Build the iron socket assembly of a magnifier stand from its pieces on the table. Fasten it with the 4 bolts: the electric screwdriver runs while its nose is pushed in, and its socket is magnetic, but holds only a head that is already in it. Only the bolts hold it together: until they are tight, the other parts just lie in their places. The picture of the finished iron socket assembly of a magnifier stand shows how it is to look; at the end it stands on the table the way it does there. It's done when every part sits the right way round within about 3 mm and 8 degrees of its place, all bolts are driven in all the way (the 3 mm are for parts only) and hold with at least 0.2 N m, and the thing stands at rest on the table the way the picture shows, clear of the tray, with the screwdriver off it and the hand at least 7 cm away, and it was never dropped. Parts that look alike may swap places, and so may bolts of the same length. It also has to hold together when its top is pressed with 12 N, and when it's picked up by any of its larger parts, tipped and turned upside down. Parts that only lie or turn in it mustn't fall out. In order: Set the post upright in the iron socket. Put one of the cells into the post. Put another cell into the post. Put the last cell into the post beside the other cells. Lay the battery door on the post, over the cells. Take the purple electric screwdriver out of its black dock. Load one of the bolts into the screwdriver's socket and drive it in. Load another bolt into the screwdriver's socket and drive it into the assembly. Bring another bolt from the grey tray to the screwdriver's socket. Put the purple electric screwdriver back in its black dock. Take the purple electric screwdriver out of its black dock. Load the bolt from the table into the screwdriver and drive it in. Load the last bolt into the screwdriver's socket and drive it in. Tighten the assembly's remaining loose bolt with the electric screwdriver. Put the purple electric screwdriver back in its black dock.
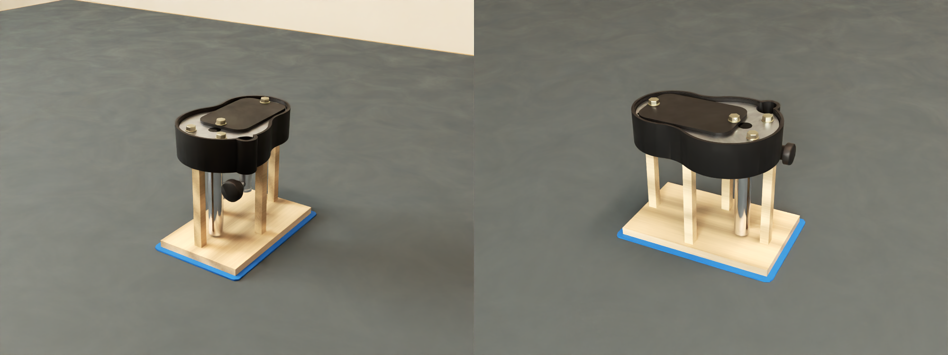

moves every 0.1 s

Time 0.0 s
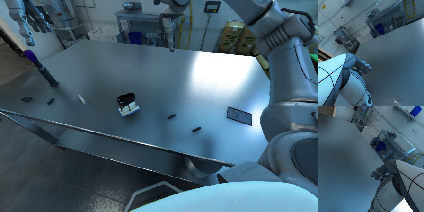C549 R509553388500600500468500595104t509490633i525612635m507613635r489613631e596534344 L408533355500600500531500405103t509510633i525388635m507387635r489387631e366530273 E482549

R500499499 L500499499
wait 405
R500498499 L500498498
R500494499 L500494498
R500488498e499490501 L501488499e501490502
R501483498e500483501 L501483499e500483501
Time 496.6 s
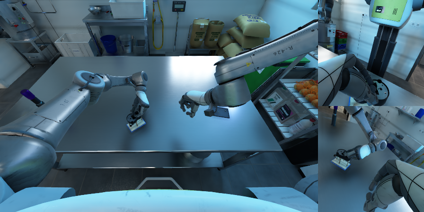C552 R535615330490599495439497579000t518539622i519562624m506547580r489543572e619507307 L467644343452564440429512569000t518458622i519442624m507452568r489453560e434578331 E500552

Lt500494497
Lt500494497
Lt500494497
Lt500494498
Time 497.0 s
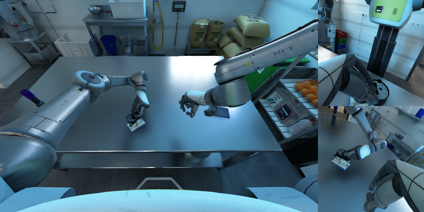C552 R535615330490599495439497579000t518539622i519562624m506547580r489543572e619507307 L467644343452564440429512569000t518458622i519442624m507452568r489453560e434578331 E500552

Lt500494498
Lt500494498
Lt500494498
Lt500494497
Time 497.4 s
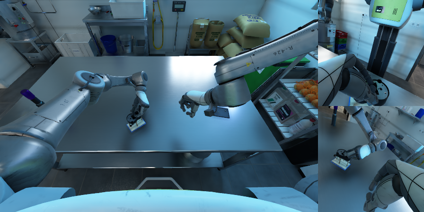C552 R535615330490599495439497579000t518539622i519562624m506547580r489543572e619507307 L467644343452564440429512569000t518458622i519441624m507452568r489453560e434578331 E500552

Lt500494497
Lt500494497
Lt500494498
Lt500494498
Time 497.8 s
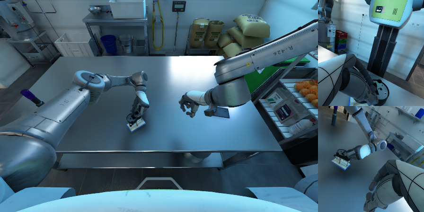C552 R535615330490599495439497579000t518539622i519562624m506547580r489543572e619507307 L467644343452564440429512569000t518458622i519442624m507452568r489453560e434578331 E500552

Lt500494498
Lt500494498
Lt500494498
Lt500494497i501506497
Lt500494497
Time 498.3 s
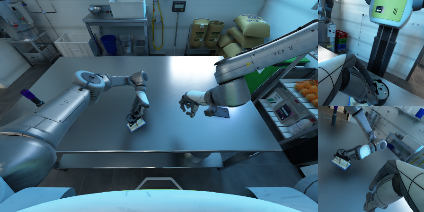C552 R535615330490599495439497579000t518539622i519562624m506547580r489543572e619507307 L467644343452564440429512569000t518458622i519441624m507452568r489453560e434578331 E500552

Lt500494497
Lt500494498
Lt500494498
Lt500494498
